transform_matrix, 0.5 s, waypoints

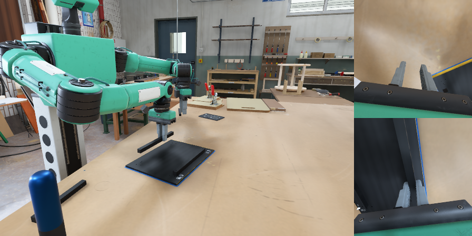R 479 48 59, 0 1 -100, -99 10 0, 14. L 464 292 121, 0 0 -100, 71 -70 0, 32. Base. Camera 913 -687 391, -43 86 -28, 90 44 0
right matrix: -0.100 -0.995 -0.002 0.479 -0.995 0.100 0.007 0.048 -0.006 0.003 -1.000 0.059; gripper: 0.014
left matrix: 0.705 0.709 0.000 0.464 0.709 -0.705 0.000 0.292 0.000 0.000 -1.000 0.121; gripper: 0.032
base: 0.000 0.000 0.000

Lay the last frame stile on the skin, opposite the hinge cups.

right matrix: -0.098 -0.995 -0.005 0.484 -0.995 0.098 0.012 0.040 -0.011 0.006 -1.000 0.029; gripper: 0.000
left matrix: 0.705 0.709 -0.001 0.464 0.709 -0.705 0.000 0.292 -0.001 -0.001 -1.000 0.120
base: 0.000 0.000 -0.001
